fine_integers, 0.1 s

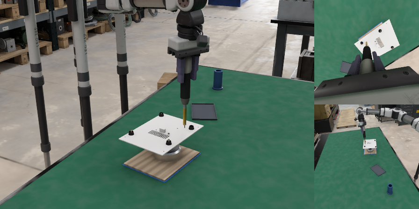R 721 -437 279, -5 3 -100, -50 -86 0, 34. Base. Camera 1157 -1436 670, -43 81 -40, 88 47 -1
72080,-43651,27852,-30193,8130,834,3399,0,0,0

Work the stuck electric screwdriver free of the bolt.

72331,-42663,27952,-30193,8123,841,48,-5,2,0
